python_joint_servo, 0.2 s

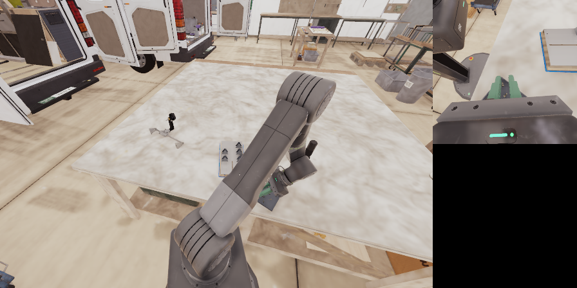R joints 55 56 89 27 74 22, 292 -266 46, 4 69 -72, 100 -6 0, 16. Torso joints 449. Base. Camera -87 -14 735, 73 -10 -68, -13 -99 0
arm.servo_j([0.959, 0.982, 1.549, 0.468, 1.287, 0.379])
arm.gripper.move(0.016)
torso.move(0.449)
base.move(0.000, 0.000, 0.000)

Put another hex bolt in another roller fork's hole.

arm.servo_j([0.998, 1.041, 1.515, 0.469, 1.332, 0.338])
